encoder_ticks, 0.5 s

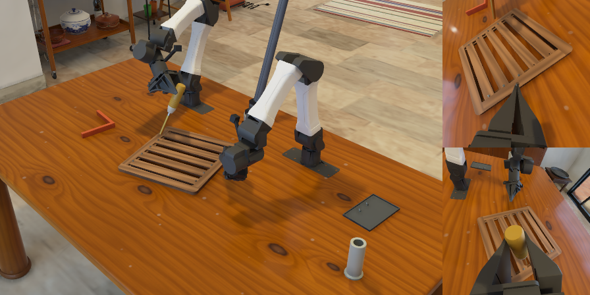R joints 11 -27 135 36 42 108, 282 -101 203, 26 80 -54, 92 -3 38, 31. L joints 1 10 125 43 43 60, 324 145 72, 2 -73 -69, -84 36 -40, 1. Camera 1321 1198 1026, -58 -61 -54, -72 69 -2
2170,1737,3584,2457,2530,3274,31,2059,2160,3466,2539,2541,2729,1

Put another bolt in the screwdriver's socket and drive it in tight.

2353,1969,3284,2581,2487,3220,21,2059,2160,3466,2539,2541,2729,0
